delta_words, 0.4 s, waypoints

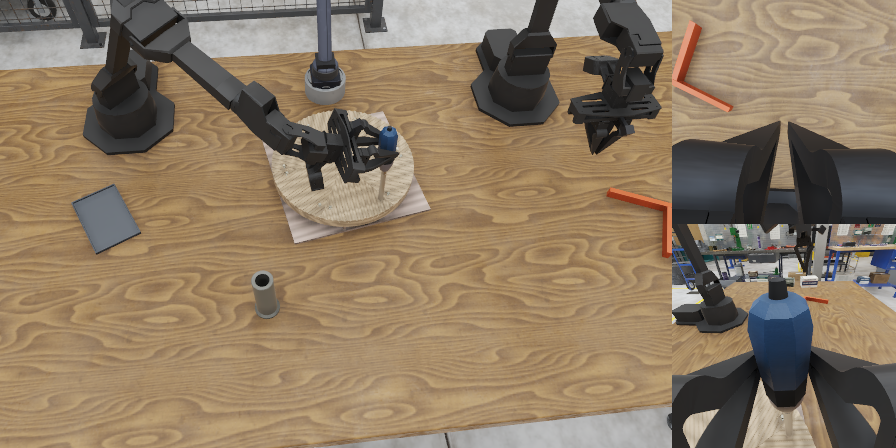R 117 787 680, 92 34 19, 21 -3 -98, 31. L 505 787 692, 2 100 -10, -99 1 -10, 6. Camera 1744, 2 84 55, 100 -2 0

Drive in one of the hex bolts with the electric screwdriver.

R right 1 down 2 near 3 tipaway 1 close 10 L right 0 tipaway 0 open 1
